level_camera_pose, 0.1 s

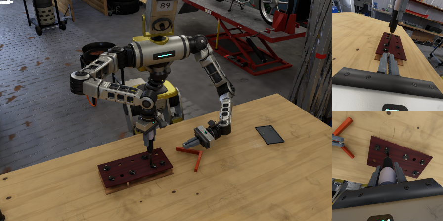R -67 847 1056, 0 100 2, -58 1 -82, 34. L 96 931 1124, -89 20 -41, -43 -2 90, 6. Base. Camera 1794, 0 55 84, 100 0 0
R483712514500600502442501418034 L524733531411520459457498590006 B500500500

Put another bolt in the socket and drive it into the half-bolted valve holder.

R483712515500600501442501418025 L523732531411520458457500590002
